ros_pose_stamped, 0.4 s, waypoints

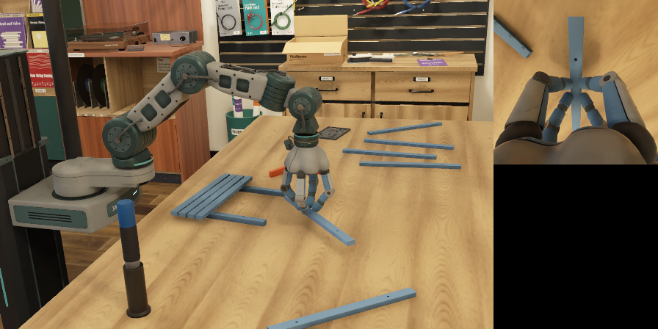R 709 10 818, 0 0 -100, 100 -8 0, 22, tips 0 -20 156, 21 0 156, 0 21 156, -20 0 156. Base. Camera 1007 -1332 1400, -30 90 -32, 95 30 -5
pose: {position: {x: 0.7095, y: 0.0096, z: 0.8177}, orientation: {x: 0.735, y: 0.678, z: 0.000, w: 0.000}}
gripper: {position: 0.0221}
thumb: {thumb_x: 0.0000, thumb_y: -0.0199, thumb_z: 0.1555}
index: {index_x: 0.0210, index_y: 0.0000, index_z: 0.1560}
middle: {middle_x: 0.0000, middle_y: 0.0212, middle_z: 0.1560}
ring: {ring_x: -0.0195, ring_y: 0.0000, ring_z: 0.1562}
base: {forward: 0.0000, left: 0.0000, turn_left: 0.000}

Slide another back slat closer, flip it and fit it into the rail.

pose: {position: {x: 0.6235, y: 0.1372, z: 0.8302}, orientation: {x: 0.690, y: 0.724, z: 0.000, w: -0.002}}
gripper: {position: 0.0074}
thumb: {thumb_x: 0.0000, thumb_y: -0.0120, thumb_z: 0.1516}
index: {index_x: 0.0070, index_y: 0.0000, index_z: 0.1490}
middle: {middle_x: 0.0000, middle_y: 0.0072, middle_z: 0.1489}
ring: {ring_x: -0.0036, ring_y: 0.0000, ring_z: 0.1482}
base: {forward: 0.0000, left: 0.0001, turn_left: 0.000}
